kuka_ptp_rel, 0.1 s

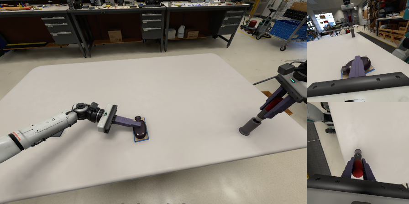R joints 88 74 -82 92 -90 96 -62, 442 -465 164, 0 0 -100, 98 -18 0, 30. L joints 44 45 -66 79 -40 61 -100, 446 72 57, -8 -95 -31, -100 9 0, 0. Torso joints 331. Base. Head 0 47. Camera 149 0 539, 68 0 -73, 0 -100 0

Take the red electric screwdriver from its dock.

R: PTP_REL {A1 1.49, A2 -0.32, A3 1.07, A4 -0.49, A5 0.39, A6 2.49, A7 -0.10}
R: GRIP(0.0)
L: GRIP(0.1)
